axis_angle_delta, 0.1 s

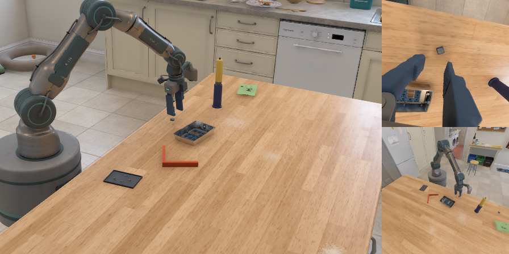R 351 526 62, 2 17 -98, 17 97 17, 44. Base. Camera 1196 -1203 914, -37 82 -44, 90 43 3

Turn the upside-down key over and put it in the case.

position: -1.8 0.8 -0.5; rotation: -0.68 -0.73 -0.05 0.6
base: 0.0 0.0 0.0
